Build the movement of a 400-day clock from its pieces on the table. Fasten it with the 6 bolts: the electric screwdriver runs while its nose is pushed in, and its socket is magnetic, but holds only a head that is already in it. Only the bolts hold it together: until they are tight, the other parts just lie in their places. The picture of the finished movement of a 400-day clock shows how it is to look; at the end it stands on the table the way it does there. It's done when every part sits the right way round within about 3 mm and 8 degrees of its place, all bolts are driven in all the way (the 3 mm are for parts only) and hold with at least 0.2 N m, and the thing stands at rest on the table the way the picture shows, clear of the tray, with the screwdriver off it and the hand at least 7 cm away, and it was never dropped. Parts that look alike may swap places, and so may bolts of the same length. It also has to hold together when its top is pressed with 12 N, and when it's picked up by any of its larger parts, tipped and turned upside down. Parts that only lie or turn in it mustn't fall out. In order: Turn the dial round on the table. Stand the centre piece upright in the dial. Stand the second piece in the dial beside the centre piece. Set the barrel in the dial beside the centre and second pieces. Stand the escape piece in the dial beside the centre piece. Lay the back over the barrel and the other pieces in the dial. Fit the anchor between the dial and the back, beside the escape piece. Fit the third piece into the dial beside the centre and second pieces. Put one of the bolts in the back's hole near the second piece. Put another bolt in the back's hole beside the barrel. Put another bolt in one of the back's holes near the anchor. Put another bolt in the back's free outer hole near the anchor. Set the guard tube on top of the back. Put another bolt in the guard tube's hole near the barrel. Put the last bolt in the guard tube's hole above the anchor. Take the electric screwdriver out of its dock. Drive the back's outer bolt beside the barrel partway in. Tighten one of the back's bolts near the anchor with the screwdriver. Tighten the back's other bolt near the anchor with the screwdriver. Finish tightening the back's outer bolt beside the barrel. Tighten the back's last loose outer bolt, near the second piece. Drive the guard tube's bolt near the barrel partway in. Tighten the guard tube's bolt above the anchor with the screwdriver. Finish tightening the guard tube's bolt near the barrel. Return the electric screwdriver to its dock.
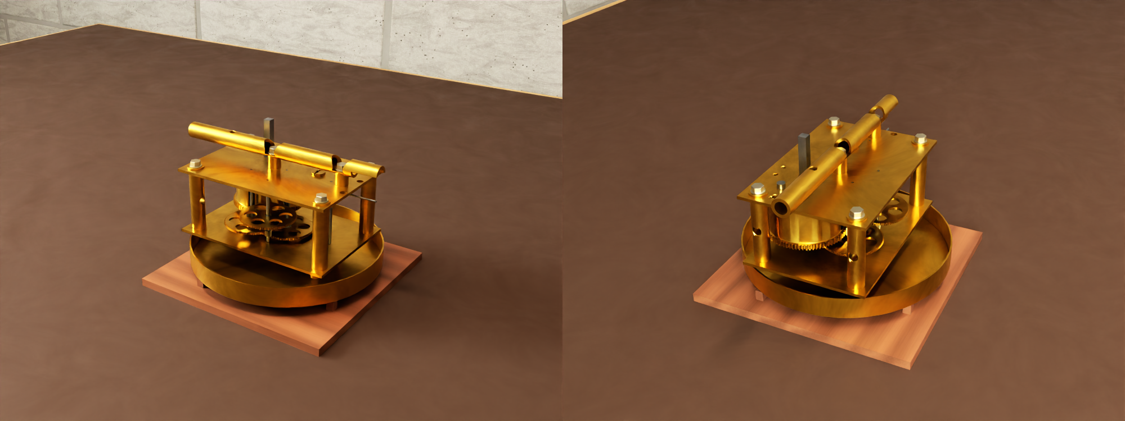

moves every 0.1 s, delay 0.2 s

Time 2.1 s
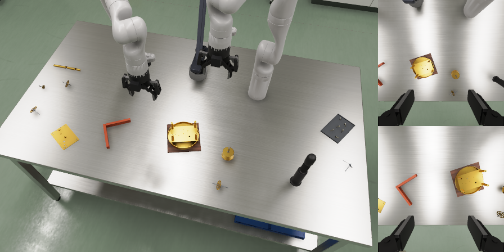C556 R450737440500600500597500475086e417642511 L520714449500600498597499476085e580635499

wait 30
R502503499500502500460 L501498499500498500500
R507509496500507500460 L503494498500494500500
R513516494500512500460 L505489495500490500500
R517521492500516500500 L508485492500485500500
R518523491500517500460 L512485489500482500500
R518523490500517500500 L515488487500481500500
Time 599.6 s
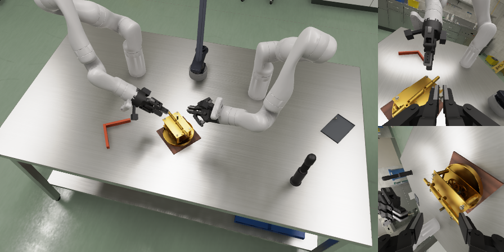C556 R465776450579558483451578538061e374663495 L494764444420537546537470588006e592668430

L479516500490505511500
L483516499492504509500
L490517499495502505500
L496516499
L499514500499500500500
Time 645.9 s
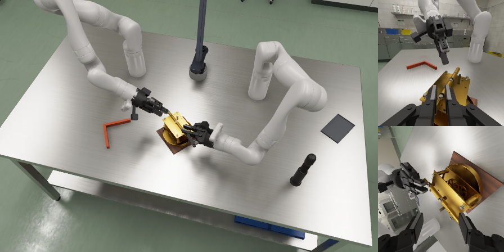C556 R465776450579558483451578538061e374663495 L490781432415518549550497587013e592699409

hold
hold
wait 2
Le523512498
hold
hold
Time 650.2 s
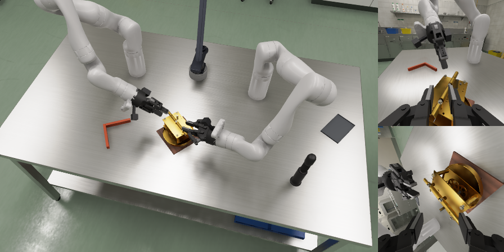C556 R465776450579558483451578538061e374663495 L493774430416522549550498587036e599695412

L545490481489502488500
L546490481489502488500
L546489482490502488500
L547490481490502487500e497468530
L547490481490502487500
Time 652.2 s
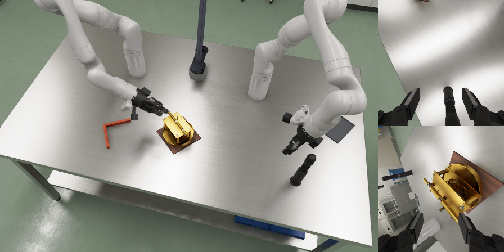C556 R465776450579558483451578538061e374663495 L590750392482598510566504575070e600649457

L536491485494503489500
L524494489496502492500
L511498494498501496500
hold
L501500499499500499500
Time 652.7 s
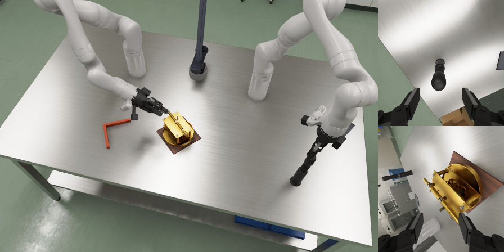C556 R465776450579558483451578538061e374663495 L609746384500600500569499572070e600648459

hold
L499500500
hold
hold
hold
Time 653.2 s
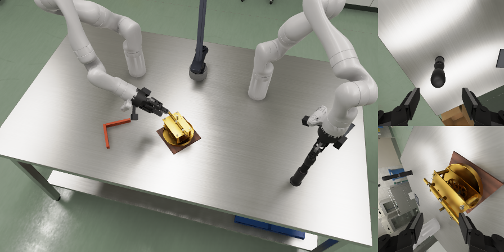C556 R465776450579558483451578538061e374663495 L609746384501600499569499572070e599647459

hold
hold
hold
hold
L501500500
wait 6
L500502500500500500486
L499508499
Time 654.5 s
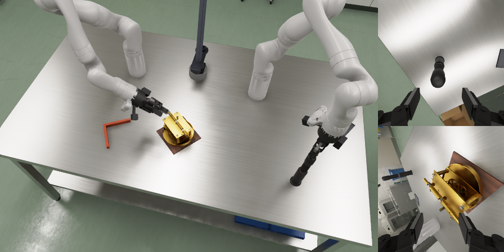C556 R465776450579558483451578538061e374663495 L609746384501600499569499572070e599647459

L497515498
L496520498
L497521497
L499522499
L500521500
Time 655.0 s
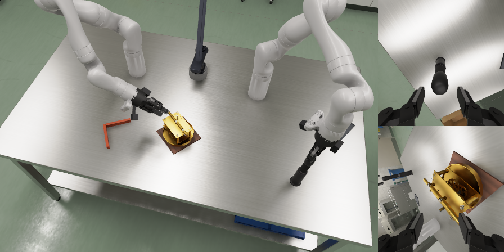C556 R465776450579558483451578538061e374663495 L608752383501600500569499572056e600648457

L500519500
L500517499
L500512500
L500506500500500500460
L500502500500500500460
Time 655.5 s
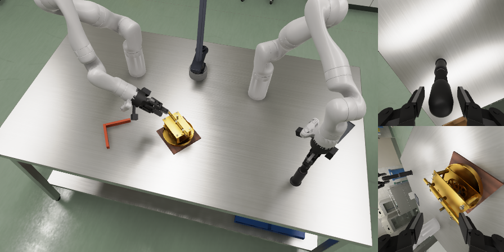C556 R465776450579558483451578538061e374663495 L608763383501600500569499572056e601651454

L500501500500500500460
L500500500500500500460
L500500500500500500490
L500500500500500500490
L500500500500500500490
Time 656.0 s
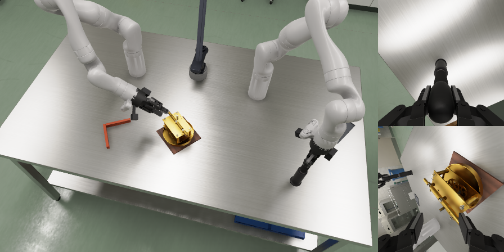C556 R465776450579558483451578538061e374663495 L608764383501600500569499572034e601651453

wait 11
Le512501502
hold
hold
hold
hold
hold
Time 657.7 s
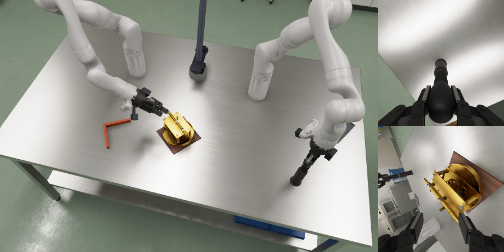C556 R465776450579558483451578538061e374663495 L608764383501600500569499572034e604651454

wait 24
L500499500
R500500499499496502500 L500496500
R501499497498492504500 L500491500
R502499495498489505500 L501484500
R503500495498487505500 L501479499
R503500495497486505500 L500474500
R502500495497486505500 L500469500
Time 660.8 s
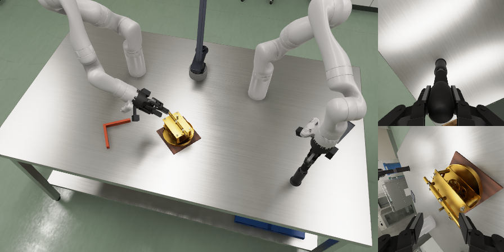C556 R465776449578561489444577531061e379661493 L608761383501600500569499572034e603651455

R503499495497485505500 L500464500
R503499495497483505500 L500462500
R503499495497482505500 L498463501
R502500494498482505500 L495465503500498500500
R503499493498481504500 L484474510500494500500
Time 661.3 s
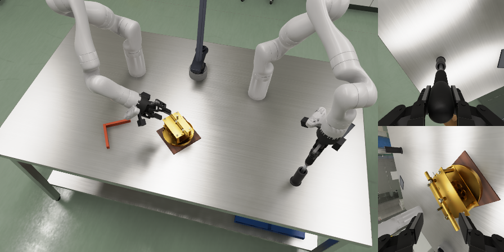C556 R467776446573568506432573510061e388661487 L608744383501600500569499572034e602648459

R504500494498481503500 L473485516500490500500
R503500494498481502500 L463494522500488500500
R503499495499482502500 L460497524500486499500
R502499495499484501500 L458499526501485500500
R503500496500485501500 L458500526501485500500
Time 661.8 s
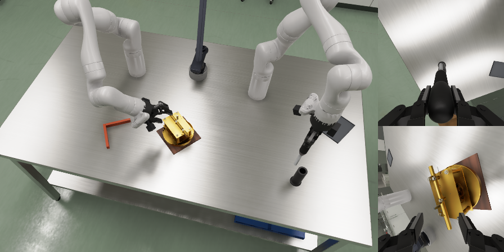C556 R468775443563573526429568483061e396665478 L598733389501600500560500580034e596644467

R503500496500486500500 L458500527500486500500
R503500496500487500500 L457499527500486500500
R502500496500489500500 L458499526500485500500e483494521
R502499498500492500500 L459500525500485501500e481495519
L461500524500486501500
